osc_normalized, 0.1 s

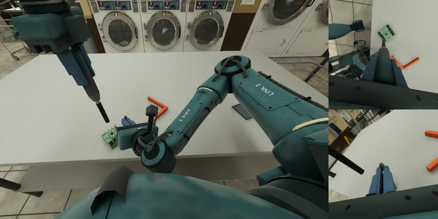R 401 20 117, 88 33 -34, 20 -91 -36, 4. L 412 76 299, -1 -2 -100, 94 -35 0, 28. Base. Head -17 46. Camera 106 -24 454, 66 -21 -72, -30 -95 0

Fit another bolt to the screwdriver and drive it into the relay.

[-0.034, 0.056, -0.048, -0.103, -0.083, 0.098, 0.99, 0.000, 0.000, 0.000, 0.000, 0.000, 0.000, 1.00, 0.000, 0.000, 0.000, 0.000, 0.000]
